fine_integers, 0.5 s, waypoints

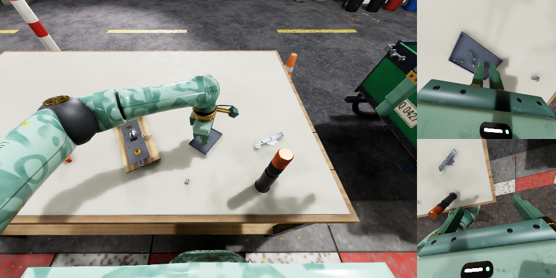R 402 -405 299, 0 0 -100, 0 -100 0, 110. L 515 6 44, 0 0 -100, -97 24 0, 13. Base. Camera 171 -1 525, 58 -1 -81, -1 -100 0
40159,-40459,29881,31387,32,-18,11000,51524,559,4422,19268,-24736,5,1269,0,0,0

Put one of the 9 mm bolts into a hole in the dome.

40150,-40460,29884,31385,32,-8,11000,51476,543,2814,18647,-25269,52,1870,1,1,0
